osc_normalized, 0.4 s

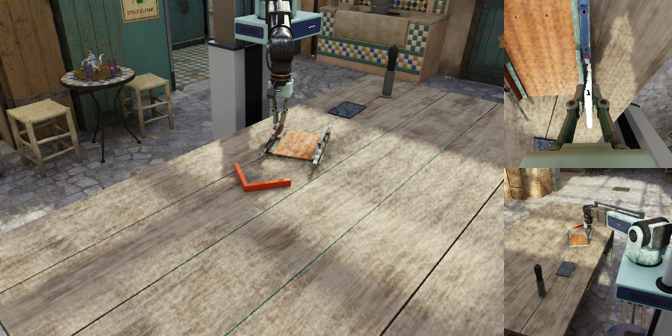R 480 -480 67, 0 0 -100, -91 -41 0, 12. Base. Camera 1290 -1474 610, -60 63 -50, 73 68 0

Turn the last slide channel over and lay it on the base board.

[0.000, 0.000, -0.031, 0.000, 0.000, 0.000, 0.99, 0.000, 0.000, 0.000]
